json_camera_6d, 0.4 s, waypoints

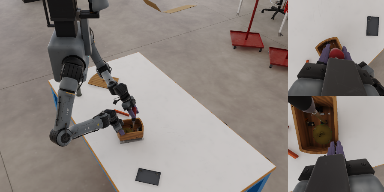R -150 251 1891, 32 63 71, 35 61 -71, 8. L -60 123 1860, 43 79 44, -38 60 -71, 39. Base. Camera 2277, 3 -77 -64
{"right": {"position": [-0.150, 0.251, 1.891], "rotation": [0.877, -0.480, 0.025, 0.354, 0.610, -0.708], "gripper": 0.008}, "left": {"position": [-0.060, 0.123, 1.860], "rotation": [0.822, -0.138, -0.552, -0.375, 0.598, -0.708], "gripper": 0.039}, "base": [0.000, 0.000, 0.000]}

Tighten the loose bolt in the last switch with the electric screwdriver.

{"right": {"position": [-0.151, 0.255, 1.894], "rotation": [0.879, -0.477, 0.027, 0.353, 0.611, -0.709], "gripper": 0.009}, "left": {"position": [-0.057, 0.105, 1.868], "rotation": [0.822, -0.137, -0.553, -0.376, 0.600, -0.706], "gripper": 0.000}, "base": [0.000, 0.000, 0.000]}
